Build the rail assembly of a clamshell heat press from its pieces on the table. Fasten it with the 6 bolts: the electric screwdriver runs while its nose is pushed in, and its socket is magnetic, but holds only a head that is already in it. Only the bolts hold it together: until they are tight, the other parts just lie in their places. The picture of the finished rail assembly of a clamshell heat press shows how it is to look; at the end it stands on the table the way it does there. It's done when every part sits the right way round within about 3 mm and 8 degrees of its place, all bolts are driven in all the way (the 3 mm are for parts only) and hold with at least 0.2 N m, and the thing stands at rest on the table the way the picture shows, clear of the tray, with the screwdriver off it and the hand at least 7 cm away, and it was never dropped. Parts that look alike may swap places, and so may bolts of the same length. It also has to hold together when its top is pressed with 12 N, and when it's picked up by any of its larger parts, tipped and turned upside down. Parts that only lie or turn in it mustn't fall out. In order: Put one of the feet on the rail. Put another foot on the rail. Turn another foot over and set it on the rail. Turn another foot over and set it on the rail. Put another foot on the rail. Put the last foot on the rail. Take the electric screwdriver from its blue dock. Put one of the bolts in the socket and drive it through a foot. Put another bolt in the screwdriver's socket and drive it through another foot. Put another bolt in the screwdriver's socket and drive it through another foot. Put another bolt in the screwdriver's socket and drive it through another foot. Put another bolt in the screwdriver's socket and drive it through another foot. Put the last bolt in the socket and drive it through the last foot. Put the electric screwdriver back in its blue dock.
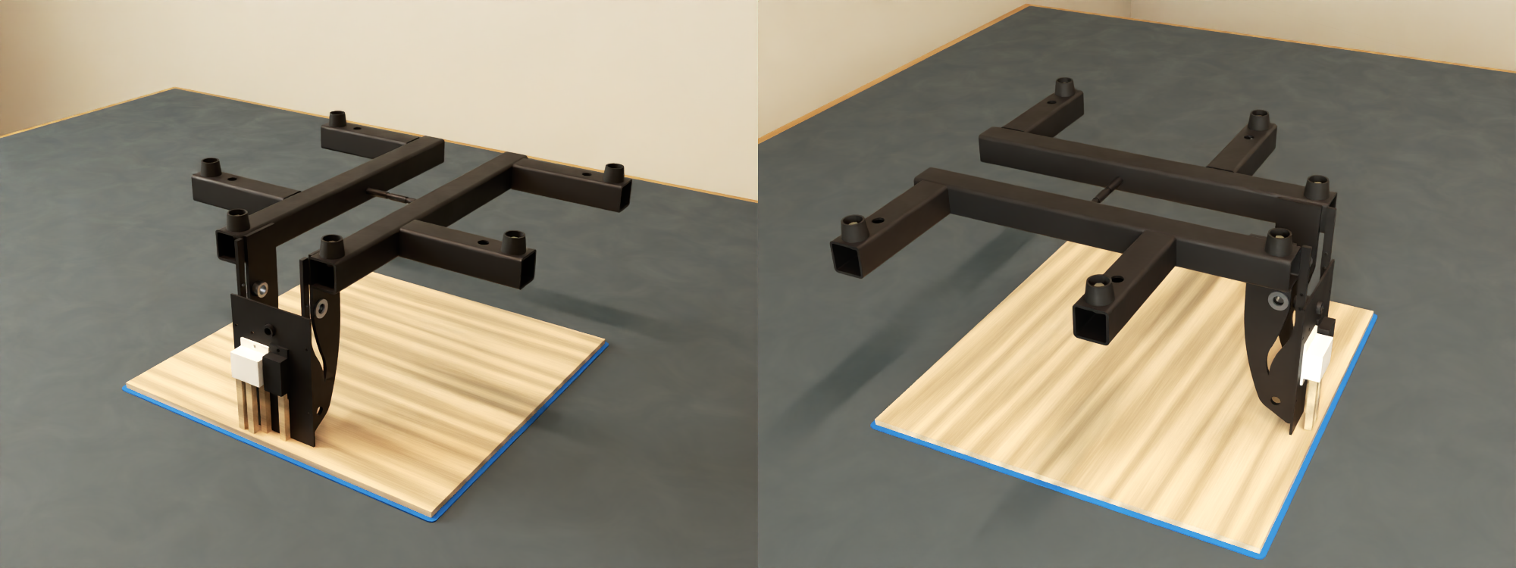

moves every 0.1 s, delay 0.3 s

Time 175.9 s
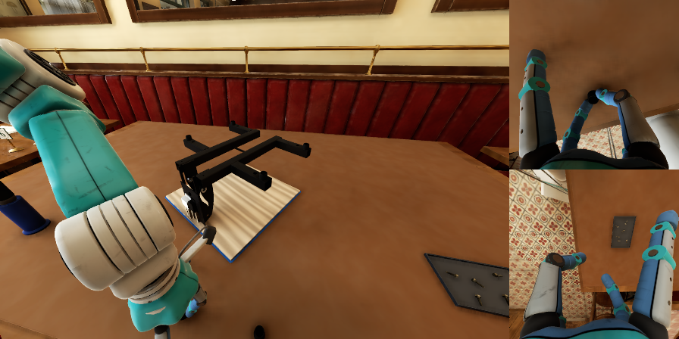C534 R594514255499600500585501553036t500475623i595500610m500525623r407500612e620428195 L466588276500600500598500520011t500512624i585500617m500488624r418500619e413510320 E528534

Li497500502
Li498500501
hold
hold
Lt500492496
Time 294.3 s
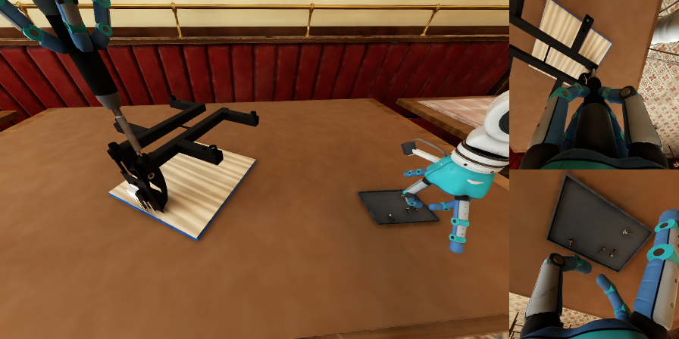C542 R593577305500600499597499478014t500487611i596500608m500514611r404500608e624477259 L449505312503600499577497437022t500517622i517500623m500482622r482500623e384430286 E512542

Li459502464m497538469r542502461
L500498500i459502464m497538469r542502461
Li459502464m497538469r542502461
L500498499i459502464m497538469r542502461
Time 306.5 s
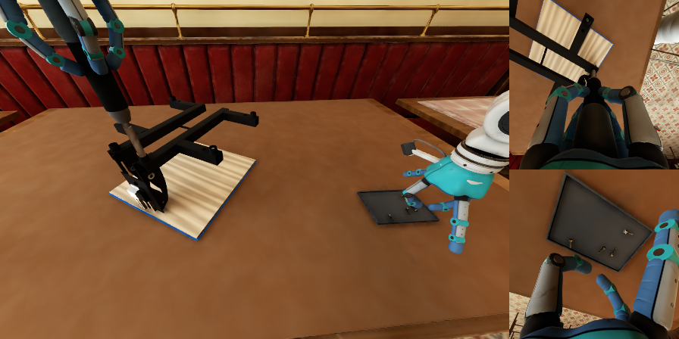C542 R593578305500600499597499478014t500487611i596500608m500514611r404500608e624478259 L450510312503600499577497436022t500517623i517500623m500482622r482500623e379452292 E512542

Lt499470478i459501465m498539469r542501464
Lt499470478i459501465m498539469r542501464
Lt499470478i459501465m498539469r542501464
Lt499470478i459501465m498539469r542501464
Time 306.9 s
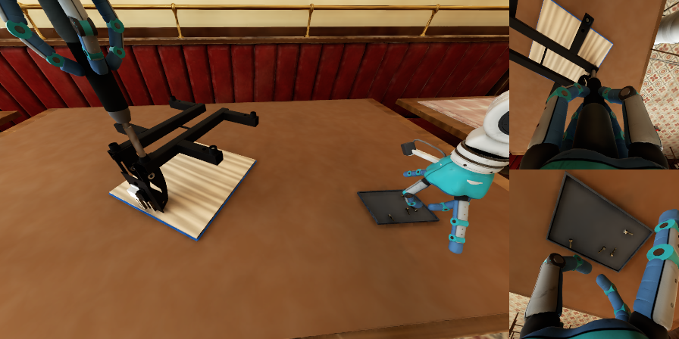C542 R593578305500600499597499478014t500487611i596500608m500514611r404500608e624478259 L450510312503600499577497436022t500517623i517500623m500482622r482500623e379452292 E512542

Lt499470478i459501465m497539469r542501464
Lt499470478i459501465m497539468r542501464
Lt499470478i459501465m497539468r542501464
Lt499470478i459501465m497539468r542501464
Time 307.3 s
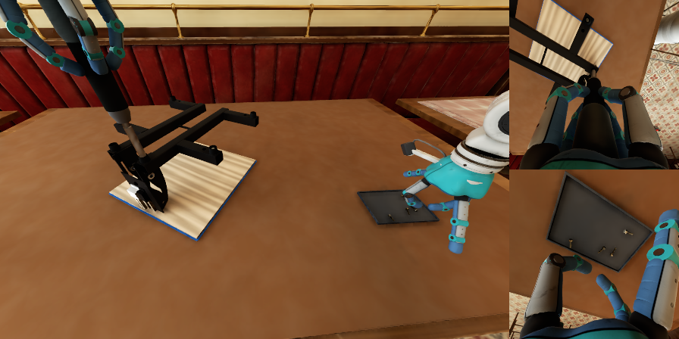C542 R593578305500600499597499478014t500487611i596500608m500514611r404500608e624478259 L450510312503600499577497436022t500517623i517500623m500482622r482500623e379452292 E512542

Lt499470478i459501465m497539468r542501464
R500499500t500502500m500497500 L499502499t499470478i459501465m497539468r542501464
R500504502500498500500t500502499i499500501m500496498r501500501 L500497499t499470478i459501465m497539468r542501464
R501510505500497500500t500505497i496500504m500492495r505500504 L500491500i459501464m497539468r542501463
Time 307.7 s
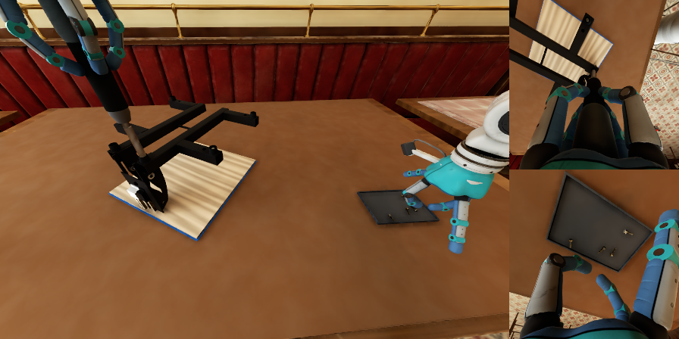C542 R593578305500600499597499478014t500487611i596500608m500514611r404500608e624478259 L450510312503600499577497436022t500517623i517500623m500482622r482500623e379452292 E512542

R502516508501496500500t500501500i501500500m500499500r500500501 L500482500500500499500i459501464m497539468r542501463
R503519509501495500500i501500499r499500499 L502473499500499498500t499470477i459501464m497539468r542501463
R502517505500496500500 L506472497499497494500t499470477i459501464m497539468r542501463
R500513502 L511479497498495489500i459501464m497539468r542501463
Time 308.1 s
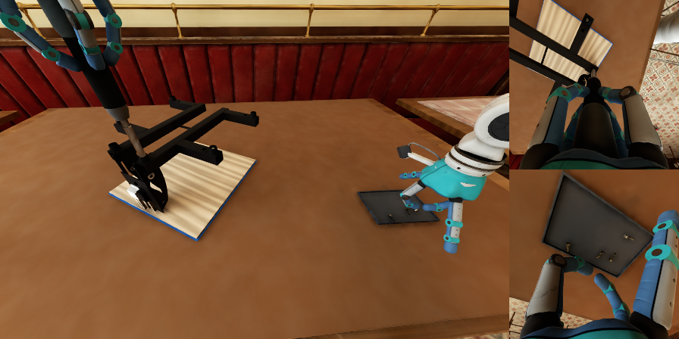C542 R594582308500600499598500482005t500490610i595500610m500508609r406500611e622481260 L450507313503600499577497436022t500517623i517500623m500482622r482500623e379450292 E512542

R499508500i502500498 L515488497497493486500t499470478i459501465m497539468r542501463
R499504499 L518495496496493485500t499470478i459501465m497539468r542501463
R501501499 L519500496495493484500t499470478i459501465m497539468r542501463
R501501499t500503501i502500498m500497501 L518503496494493484500t499470477i459501464m497539468r542501463
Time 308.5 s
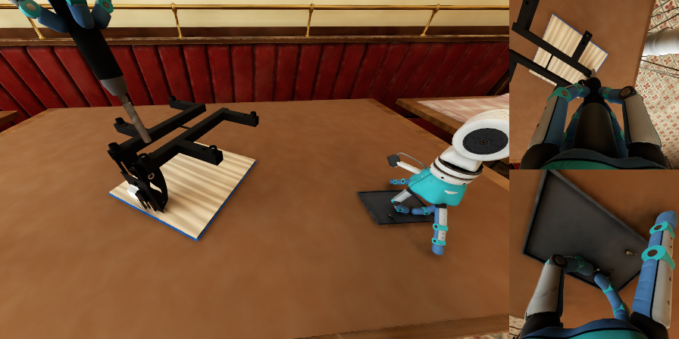C542 R594589309500600499599500485008t500489611i595500610m500511611r404500609e619487262 L455499312518598497580484442022t500517623i517500623m500482622r482500623e377449289 E512542

Rt500504501m500496501 L517505497494493485500t499470477i459501464m497539468r542501463
Rt500504501m500496501 L517506497494494485500t499470478i459501465m497539468r542501463
Rt500504501m500496501 L517507496494494485500t499470478i459501465m497539468r542501463
Rt500501501m500500501 L517508496494494485500t499470478i459501465m497539468r542501463e495510497
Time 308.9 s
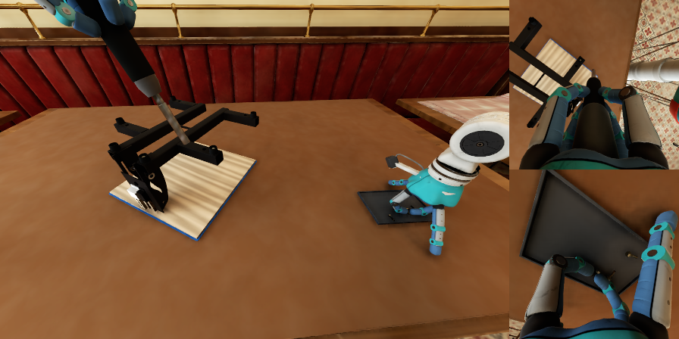C542 R594589309500600500599500485003t500492610i594500610m500508610r404500608e619487262 L463501310540591492579461453022t500517622i517500623m500482622r482500623e375453288 E512542

Rt500501498i501500499m500496497r501500501 L517508496493494485500t499470478i459501465m497539468
Rt500502497i499500500r504500503 L517509496492494485500t499470478i459501465m497539468
Rt500503498i499500501m500494497r505500504 L517509497492495485500t499470478i459501465m497539468
Ri499500501m500495498r505500504 L517508497492495485500t499470478i459501465m497539468
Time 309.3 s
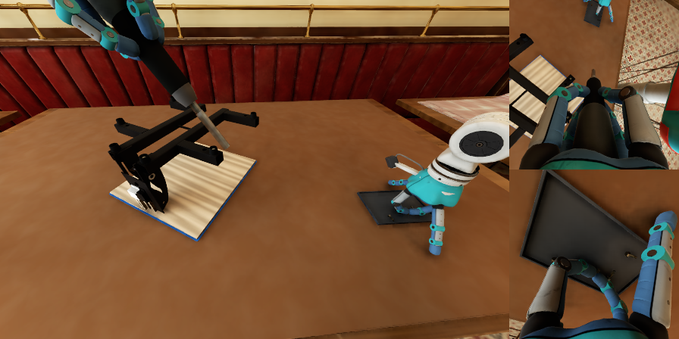C542 R594589309500600500599500485000t500494611i594500610m500506611r404500609e618487262 L472505309561578488571439465022t500517623i517500623m500482622r482500623e373458287 E512542

R500500498 L518509496492495486500t499470478i459501465m497539468
Rr503500503 L520510495492496486500t499470478i459501465m497539468
Ri499500500r503500502 L521510495493496487500t499470478i459501465m497539468
Rr503500502 L520510496494497489500t499470478i459501465m497539468
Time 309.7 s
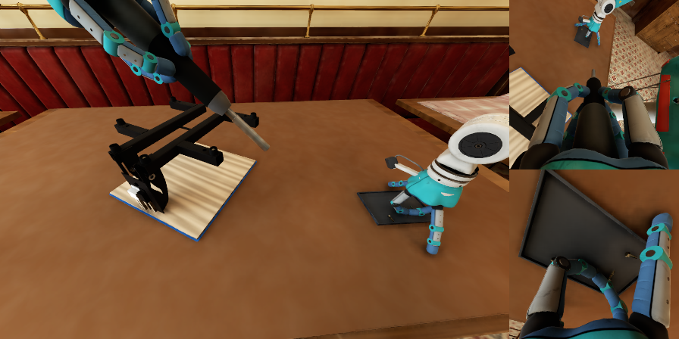C542 R594590309500600500599500485000t500494610i592500612m500506610r409500613e618487262 L480510307577561484558421479022t500517623i517500623m500482622r482500623e373468287 E512542

Rr501500501 L516507496496498493500t499470478i459501465m497539468
Ri497500502r502500501 L510504497498499496500t499470478i459501465m497539468
L505501498t499470478i459501465m497539468
Rr501500500 Lt499470478i459501465m497539468
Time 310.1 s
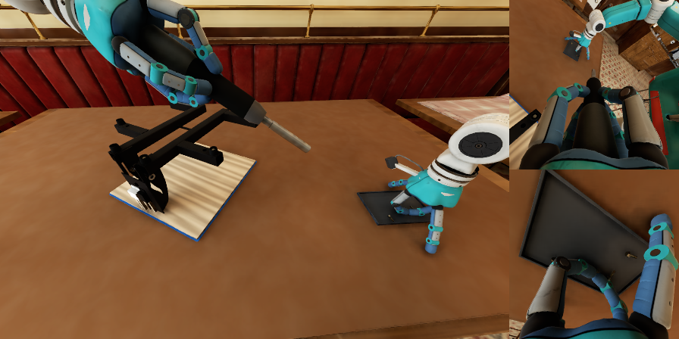C542 R594590309500600500599500485000t500494610i591500613m500506610r410500614e618487262 L488515306587547483545412489022t500517623i517500623m500482622r482500623e375479289 E512542

Rr502500501 L500497499t499470478i459501465m497539468
Lt499470478i459501465m497539468
Lt499470478i459501465m497539468
Lt499470478i459501465m497539468
Lt499470478i459501465m497539468
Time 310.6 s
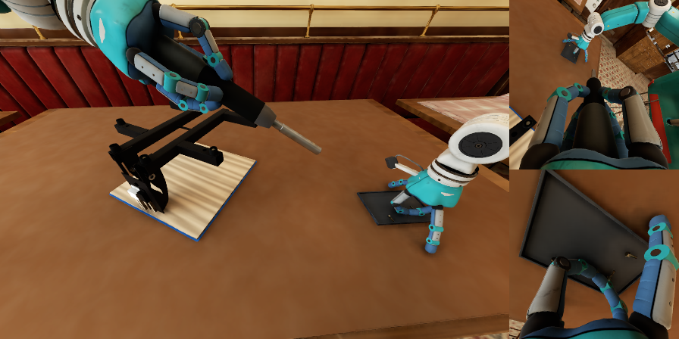C542 R594590309500600500599500485000t500494610i589500614m500506610r411500614e618487262 L490516305587545483544411490022t500517623i517500623m500482622r482500623e376480289 E512542

Lt499470478i459501465m497539468
Lt499470478i459501465m497539468
Lt499470478i459501465m497539468
Lt499470478i459501465m497539468
L500498499499500500500t499470478i459501465m497539468
Lt499470478i459501465m497539468
R500496498 Lt499470478i459501465m497539468
R500489498 Lt499470478i459501465m497539468
R496477497501497502500m500495496 Lt499470478i459501465m497539468
R490467496502492504500t500504497i498500502m500494495r502500501 Li459501465m497539468
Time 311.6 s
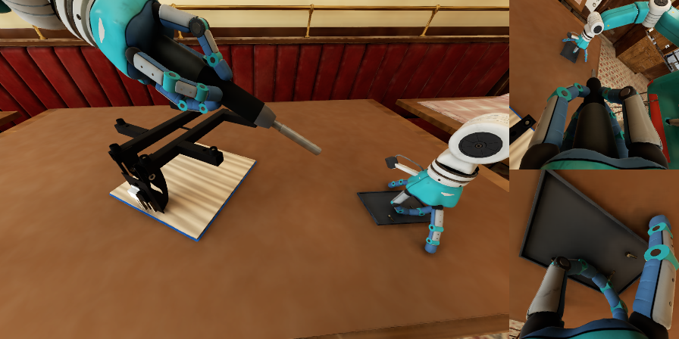C542 R594589309500600500599500485000t500494610i589500614m500505611r412500614e619487262 L490516305587545483544411490022t500517623i517500623m500482622r482500623e376480289 E512542

R482461493503483508500t500505497i497500502m500493495r502500502 Li459501465m497539468
R474460490504475512500t500505496i496500503m500492494r503500502 Li459501465m497539468
R469461489507469515500t500506496i497500502m500491493r503500502 Li459501465m497539468
R467461489511466517500i497500502r505500503 Li459501465m497539468
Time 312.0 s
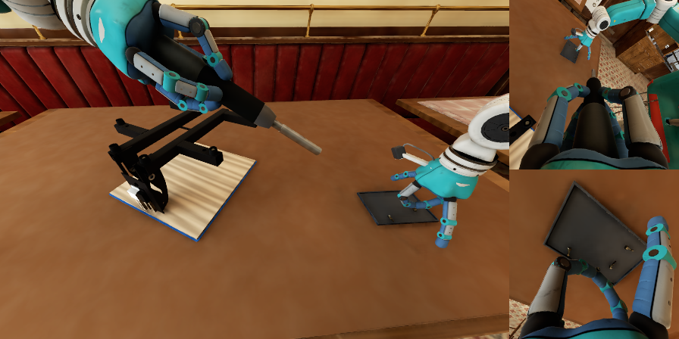C542 R590577308494600502600506499000t500495610i587500616m500505611r414500616e624479259 L490516305587545483544411490022t500517623i517500623m500482622r482500623e376480289 E512542

R466462489514464517500t500506495m500490492r505500503 Li459501465m497539468
R465463489517464517500t500503498m500494496r503500502 Lm497539468
R464465489519465516500i500500499m500495496r499500499 Lm497539468r542500464
R463467488521466515500i502500499r496500498 Lm497539468
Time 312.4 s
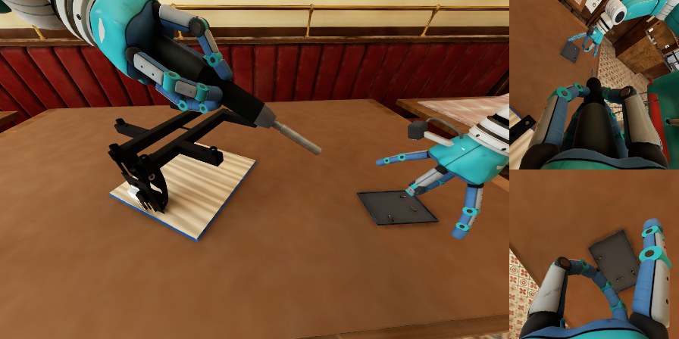C542 R575561303468595507584524548000t500495610i584500618m500505611r418500618e631473251 L490516305587545483544411490022t500517623i517500623m500482622r482500623e376480289 E512542

R462470488522469514500i503500498r495500497 Lm497539468
R462473489522474513500i503500498 Lm497539468
R465480491519480510500r498500498e500507499 Lm497539468
R470487494514486507500i502500499r498500499 Lm497539468e500497501
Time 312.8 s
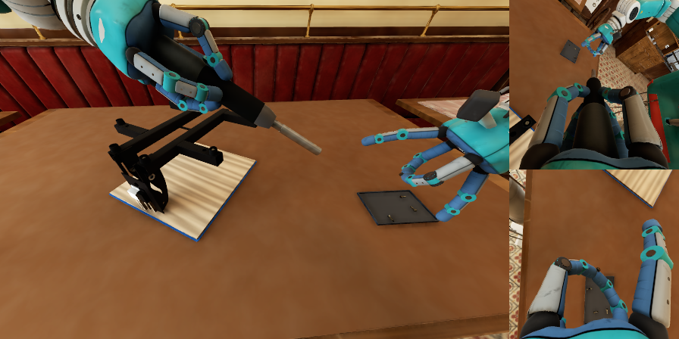C542 R558547299443581512543517588000t500495611i585500617m500505611r416500617e635474244 L490516305587545483544411490022t500517623i517500623m500482622r482500623e376480289 E512542

R477492496508492504500 Lm497539468
R485496497503497502500 Lm497539468
R493498498i501500499 Lm497539468
R498498498 Lt499470477m497539467
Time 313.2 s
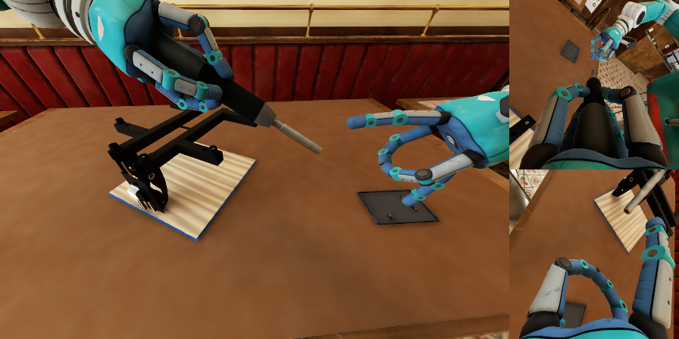C542 R545540296431571514521501598000t500495611i588500616m500505611r413500615e634477245 L490515305587545483544411490022t500517623i517500623m500482622r482500623e376479290 E512542

Rr500500499 Lt499470477m497539467
Ri499500500 Lt499470477m497539467
Ri499500500 Lt499470478m497539468
Rr499500500 Lt499470478m497539468
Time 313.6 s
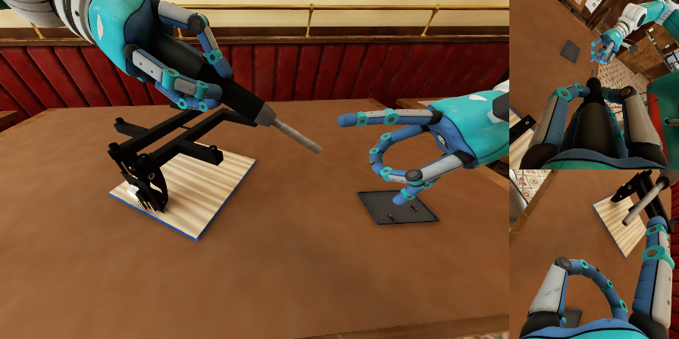C542 R543540296431571514521500598000t500495611i588500615m500505611r413500616e634477246 L490515305587545483544411490022t500517622i517500623m500482622r482500623e376479290 E512542

Lt499470477m497539467
Lt499470477m497539467
Lt499470477m497539467
Rr500500499 Lt499470477m497539467
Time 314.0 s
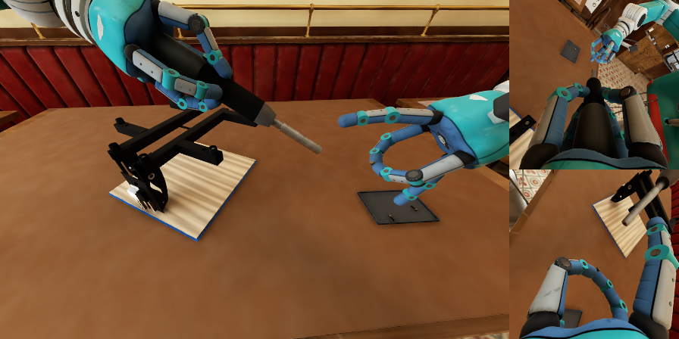C542 R543540296431571514521500598000t500495611i587500615m500505611r411500615e634477246 L490515305587545483544411490022t500517622i517500623m500482622r482500623e376479290 E512542

Rr499500499 Lt499470477m497539467
Rr500500499 Lt499470477m497539467
Lt499470477m497539467
Rr501500501 Lt499470477m497539467
Lt499470477m497539467
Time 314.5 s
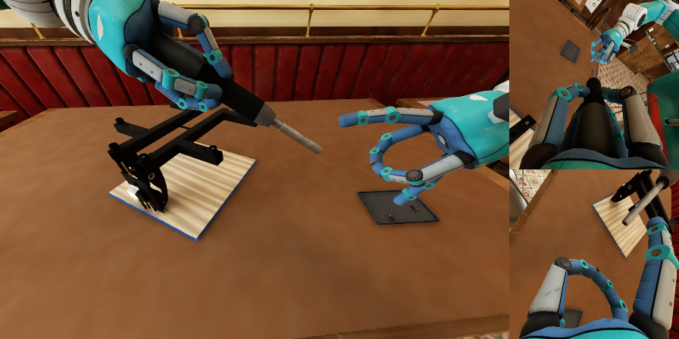C542 R543540296431571514521500598000t500495611i587500615m500505611r413500615e634477246 L490515305587545483544411490022t500517622i517500623m500482622r482500623e376479290 E512542

Lt499470477m497539467
Lt499470478m497539467
Lt499470478m497539467
Lt499470477m497539467
Lt499470477m497539467
Lt499470477m497539467
Lt499470478m497540467
Lt499470478m497540467
Lt499470478m497540467
Lt499470477m497539467
Lt499470477m497539467
Lt499470477m497540467
Lt499470478m497540467
Lt499470478m497540467
Lt499470477m497540467
Lt499470477m497540467
Lt499470477m497540467
Lt499470478m497540467
Lt499470478m497540467
Lt499470477m497540467
Lt499470477m497540467
Lt499470477m497540467
Lt499470478m497540467
Lt499470478m497540467
Lt499470477m497540467
Lt499470477m497540467
Lt499470477m497540467
Lt499470478m497540467
Lt499470478m497540467
Lt499470478m497540467
Lt499470477m497540467
L503498499499499500500t499470477m497540467
L508498499496498500500t499470477m497540467
L516499499492496501500t499470478m497540467
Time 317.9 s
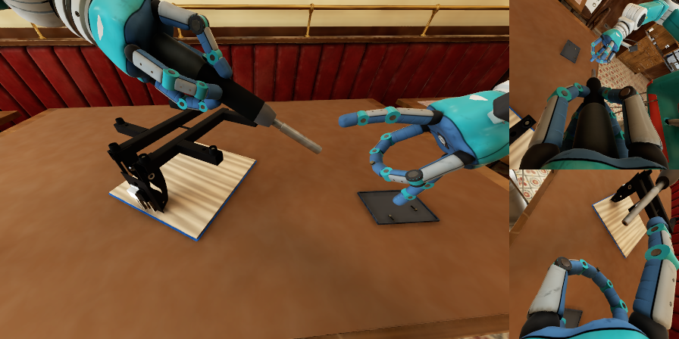C542 R543540296431571514521500598000t500495611i587500615m500505611r413500616e634477246 L490515305587545483544411490022t500517622i517500623m500482622r482500623e376479290 E512542

L523500498489493502500t499470478m497540467
L525501497489493502500t499470477m497540466
L522501497491494502500t499470477m497540466
L518501497494496501500t499470477m497540466
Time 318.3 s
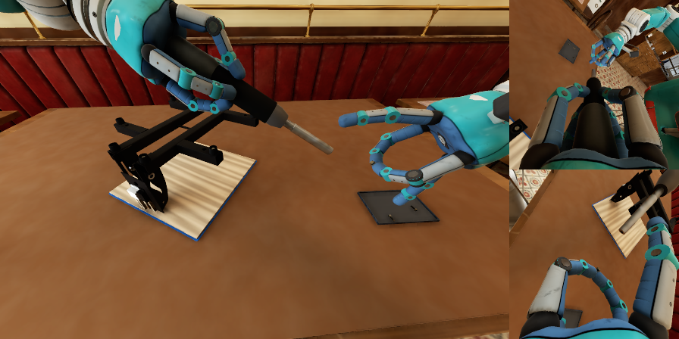C542 R543540296431571514521500598000t500495611i587500615m500505611r413500616e634477246 L496516305588545483546411503022t500517622i517500623m500482622r482500623e381478294 E512542

L516502497t499470477m497540466
L512502497499500500500t499470477m497540466
L508500498t499470477m497540466
L504498498t499470477m497540466
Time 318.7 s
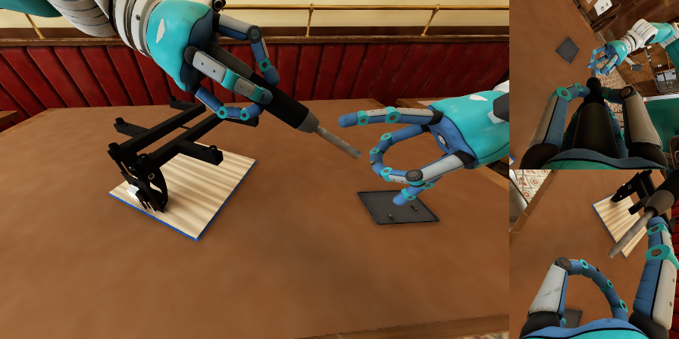C542 R543540296431571514521500598000t500495611i587500615m500505611r413500616e634477246 L505518304588545484547413514022t500517622i517500623m500482622r482500623e389477300 E512542

Lt499470477m497540466
Lt499470477m497540466
Lt499470477m497540466
Lt499470477m497540466
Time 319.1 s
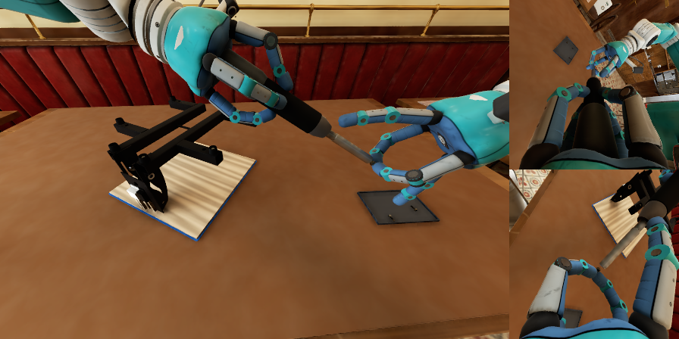C542 R543540296431571514521500598000t500495611i587500615m500505611r413500616e634477246 L507518304588545484547413515022t500517622i517500623m500482622r482500623e391477302 E512542

Lt499470477m497540466
Lt499470477m497540466
Lt499470477m497540466
Lt499470477m497540466
Lt499470477m497540466
Lt499470477m497540466
Lt499470477m497540466
Lt499470477m497540466
Lt499470477m497540466
L500498498t499470477m497540466
L501499498t499470477m497540466
L502500498t499470477m497540466
Lt499470477m497540466
L501498498t499470477m497540466r542499464
Lt499470477m497540466r542499464
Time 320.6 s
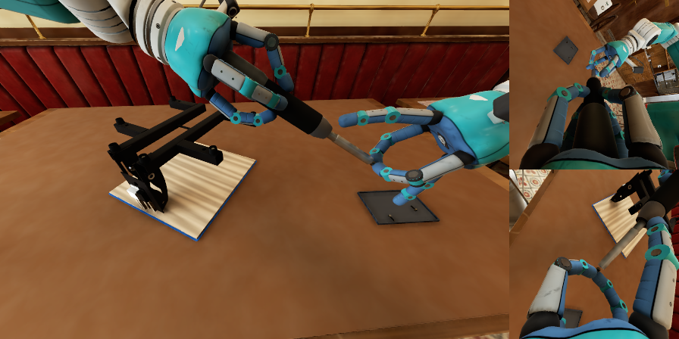C542 R543540296431571514521500598000t500495611i587500615m500505611r413500616e634477246 L508519303588545484547413515022t500517622i517500623m500482622r482500623e391477302 E512542

L501498498t499470477m497540466r542499464
Lt499470477m497540466r542499464
L501498499t499470477m497540466r542499464
L501498498t499470477m497540466r542499464
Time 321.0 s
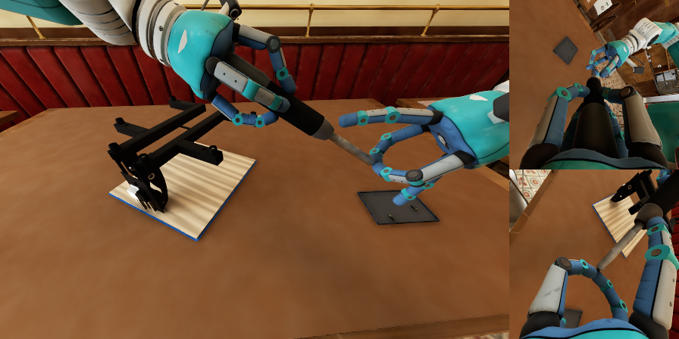C542 R543540296431571514521500598000t500495611i587500615m500505611r413500616e634477246 L508519303588545484547413515022t500517622i517500623m500482622r482500623e392477302 E512542

Lt499470477m497540466r542499464
L501497498t499470477m497540466r542499464
R499497500 Lt499470477m497540466r542499464
Li459499465m497540466r542499464
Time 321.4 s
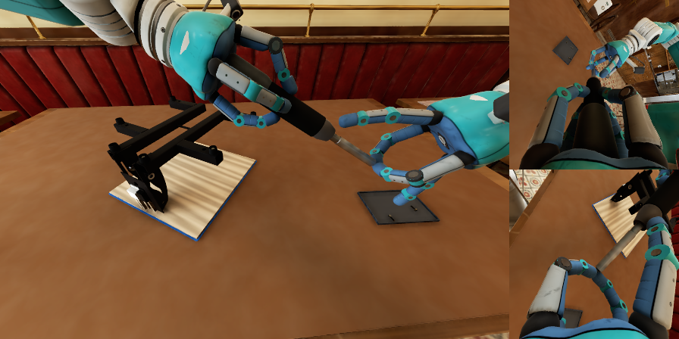C542 R543540296431571514521500598000t500495611i587500615m500505611r413500616e634477246 L509519303588545484547413515022t500517622i517500623m500482622r482500623e392477302 E512542

Li459499465m497540466r542499464
Li459499465m497540466r542499464
Li459499465m497540466r542499464
Li459499465m497540466r542499464
L500498499i459499465m497540466r542499464
Li459499465m497540466r542499464
Li459499465m497540466r542499464
L501499498i459499465m497540466r542499464
L502500498i459499465m497540466r542499464
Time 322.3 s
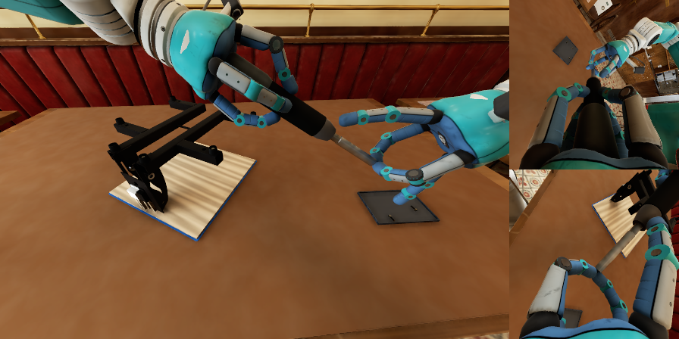C542 R543540296431571514521500598000t500495611i587500615m500505611r413500616e634477246 L509519303588545484547413515022t500517622i517500623m500482622r482500623e392476303 E512542

Rm500494496 Li459499465m497540466r542499464
Ri500500501m500493495 L502499498i459499465m497540466r542499464
Rt500504497i499500501r501500501 L503500498i459499465m498540466r542499464
Ri497500502m500492494r502500501 Li459499465m498540466r542499464
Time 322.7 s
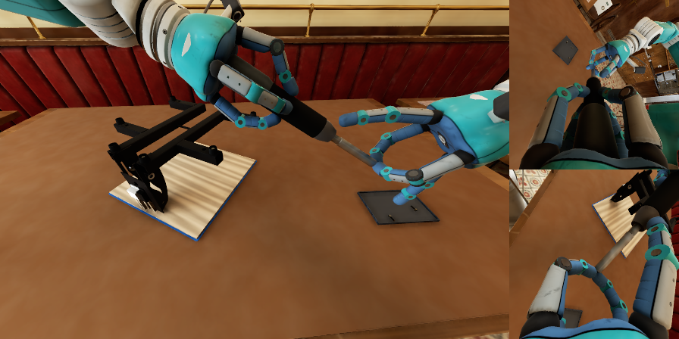C542 R543540296431571514521500598000t500495611i587500615m500505611r413500616e634477246 L509520303588545484547413515022t500517622i517500623m500482622r482500623e393477303 E512542

Rt500505496i496500502m500491493 Lt499470478i459499466m498540466r542499464
R498498499t500503498i499500501m500494496r501500500 Lt499470478i459499466m498540466r542499464
Rt500501500i502500499m500499500r498500499 Lt499470478i459499466m498540466r542499464
Rt500499500m500501500 Li459499465m498540466r542499464
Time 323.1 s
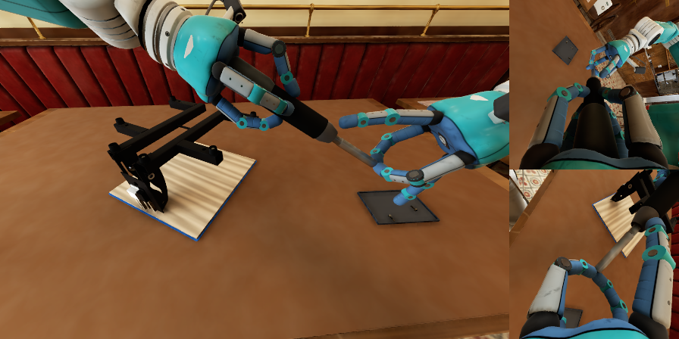C542 R544540296431571514521501598000t500495611i584500617m500505611r415500617e634477246 L509520303588545484547413514022t500517622i517500623m500482622r482500623e393477303 E512542

Rt500497500i502500499m500502500 Li459499465m498540466r542499464
Lt499470478i459499466m498540466r542499464
Rm500502500 Lt499470478i459499466m498540466r542499464
Lt499470478i459499466m498540466r542499465
Rm500502501 Lt499470478i459499466m498540466r542499464
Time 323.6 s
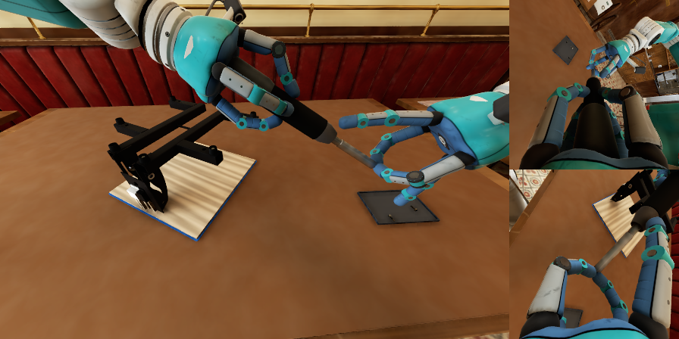C542 R544540296431571514521500598000t500494610i587500616m500506610r412500616e634477246 L509520303588545484548413514022t500517622i517500623m500482622r482500623e393477303 E512542

Rt500493501i502500498m500508501r498500499 L501499499t499470478i459499466m498540466r542499464
Rt500491501i505500496m500509501r495500496 Lt499470478i459499466m498540466r542499464
Rt500490502i507500495m500508501r494500495 Lt499470478i459499466m498540466r541499465
Ri506500495m500503501r497500497 Lt499470478i459499466m498540466r541499465
